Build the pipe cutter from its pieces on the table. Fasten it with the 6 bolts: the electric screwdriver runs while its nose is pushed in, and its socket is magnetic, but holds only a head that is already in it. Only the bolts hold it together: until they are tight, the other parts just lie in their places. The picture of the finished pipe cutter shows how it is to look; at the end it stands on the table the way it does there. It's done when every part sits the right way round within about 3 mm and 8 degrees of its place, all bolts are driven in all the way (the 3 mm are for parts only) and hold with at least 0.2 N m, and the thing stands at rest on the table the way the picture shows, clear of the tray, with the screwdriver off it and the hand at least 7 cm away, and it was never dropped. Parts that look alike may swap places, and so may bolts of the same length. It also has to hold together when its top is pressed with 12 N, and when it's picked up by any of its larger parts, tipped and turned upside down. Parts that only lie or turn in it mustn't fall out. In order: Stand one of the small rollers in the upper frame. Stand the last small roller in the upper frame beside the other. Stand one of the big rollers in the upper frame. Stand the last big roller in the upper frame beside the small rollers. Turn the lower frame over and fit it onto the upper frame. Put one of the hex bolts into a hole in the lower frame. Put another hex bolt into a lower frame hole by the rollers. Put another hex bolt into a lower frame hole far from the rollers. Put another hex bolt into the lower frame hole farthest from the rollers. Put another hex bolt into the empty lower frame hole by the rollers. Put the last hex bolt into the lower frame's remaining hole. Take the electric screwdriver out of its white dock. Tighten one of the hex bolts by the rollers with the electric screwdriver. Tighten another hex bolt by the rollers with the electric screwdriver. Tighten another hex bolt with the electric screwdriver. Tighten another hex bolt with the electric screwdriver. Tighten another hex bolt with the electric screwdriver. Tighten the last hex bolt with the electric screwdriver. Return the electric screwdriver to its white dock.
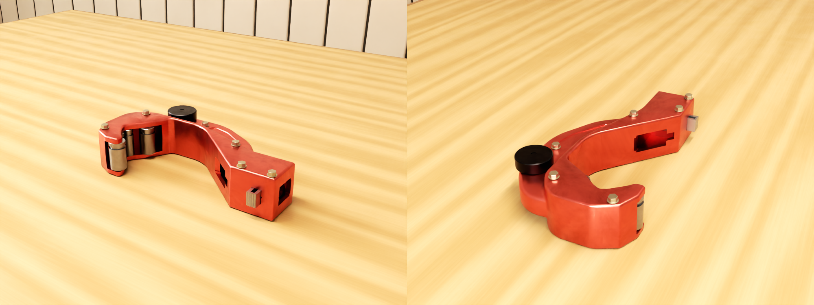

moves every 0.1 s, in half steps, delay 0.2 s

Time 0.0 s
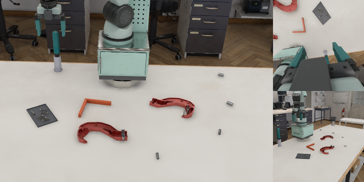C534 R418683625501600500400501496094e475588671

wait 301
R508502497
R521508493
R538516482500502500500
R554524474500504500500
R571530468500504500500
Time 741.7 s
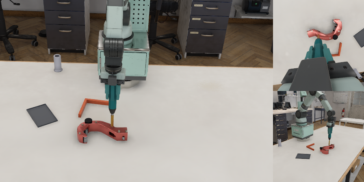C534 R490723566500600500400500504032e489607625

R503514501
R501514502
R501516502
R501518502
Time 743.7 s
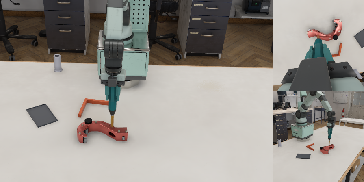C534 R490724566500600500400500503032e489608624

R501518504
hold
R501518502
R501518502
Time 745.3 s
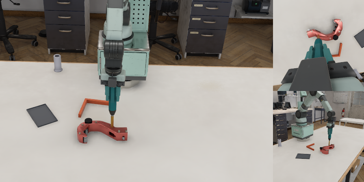C534 R490725566500600500400500503032e489608623

hold
hold
Re507508491
hold
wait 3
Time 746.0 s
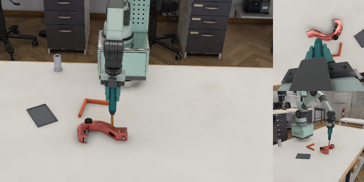C534 R490725566500600500400500504032e490608623

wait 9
R501514504
R503508503
R503502503
R503498503
R503498503
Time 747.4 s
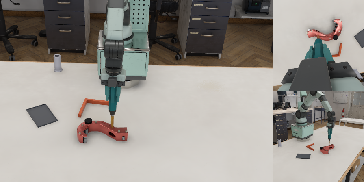C534 R490725566499600500400499504032e490608624

R503498501
R503498501
hold
hold
hold
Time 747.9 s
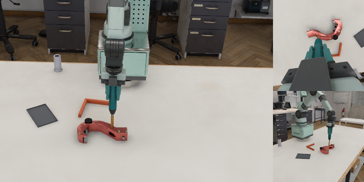C534 R490724566499600499400499503032e490607624

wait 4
R502498499
R499498498
R499496498
hold
R500494500
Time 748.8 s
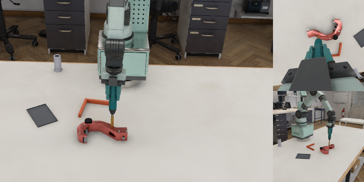C534 R490724566499600500400499503032e490607624

R500492500
hold
R502492499
hold
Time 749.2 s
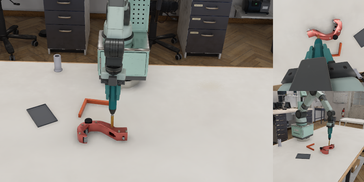C534 R490724566499600500400499503032e490607624

R500494500
hold
R500494500
hold
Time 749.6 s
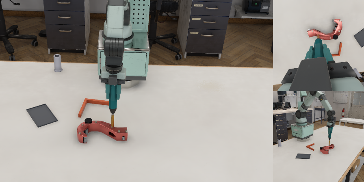C534 R490723566500600500400500504032e490607625

hold
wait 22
R500490500
R500480500
R508474493
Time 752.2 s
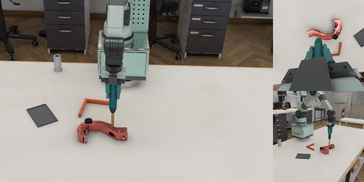C534 R490722566500600500400500503032e490607625

R518476479
R525484468
R528496465
R526506472
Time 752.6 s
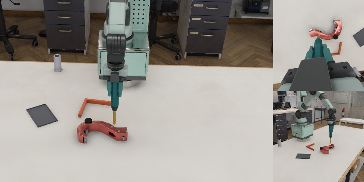C534 R492718563500600500400500504032e491606626

R517510483
R509506490
R503502497499498498500
hold
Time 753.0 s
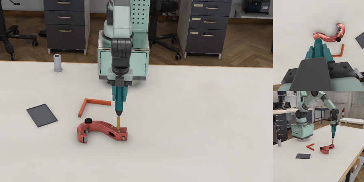C534 R497719558500600500400500504032e493609622

hold
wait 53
R502500499
R502502499
R500504500
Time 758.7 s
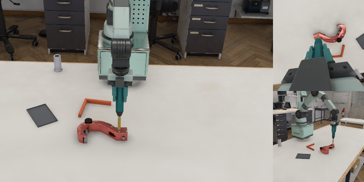C534 R497720558501600500400501503032e493610622

R500506500
R500506500
R500504500
R500504500
